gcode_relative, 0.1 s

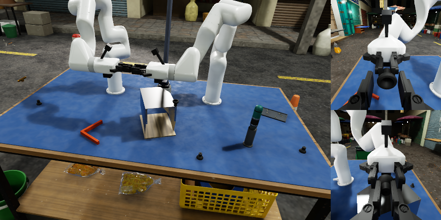R 401 -126 315, 0 100 0, 100 0 0, 14. L 403 -70 315, 0 -100 0, -100 0 0, 40. Camera 1356 196 705, -84 -11 -53, -15 99 4

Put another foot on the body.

T1 G91 G1 X0.0 Y0.0 Z0.0 A0.0 B0.0 C0.0 S0.0
T2 G91 G1 X0.0 Y0.0 Z0.0 A0.0 B0.0 C0.0 S0.1
